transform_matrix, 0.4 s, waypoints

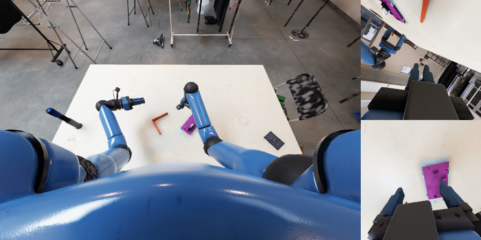R 528 -58 100, 0 -1 -100, -63 -77 1, 94. L 565 251 170, 41 -86 -31, 78 50 -38, 14. Base. Head 0 63. Camera 94 0 821, 45 0 -89, 0 -100 0
right matrix: 0.773 -0.634 -0.004 0.528 -0.634 -0.773 -0.007 -0.058 0.002 0.008 -1.000 0.100; gripper: 0.094
left matrix: -0.478 0.777 0.410 0.565 0.084 0.505 -0.859 0.251 -0.875 -0.376 -0.306 0.170; gripper: 0.014
base: 0.000 0.000 0.000
head: 0.000 1.104

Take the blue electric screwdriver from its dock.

right matrix: 0.746 -0.666 -0.002 0.504 -0.666 -0.746 -0.002 -0.152 0.000 0.003 -1.000 0.094; gripper: 0.046
left matrix: -0.425 0.736 0.527 0.543 0.450 0.677 -0.582 0.335 -0.785 -0.010 -0.619 0.162; gripper: 0.066
head: 0.002 1.104
